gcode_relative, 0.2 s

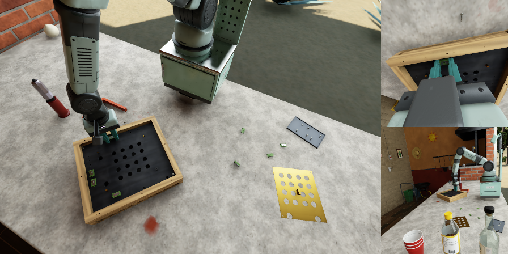R 434 -141 65, 0 0 -100, -79 61 0, 22. Camera 604 231 644, -51 -19 -84, -44 89 6

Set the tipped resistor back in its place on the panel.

G91 G1 X-0.2 Y-0.7 Z-2.5 A0.0 B0.0 C0.0 S16.5
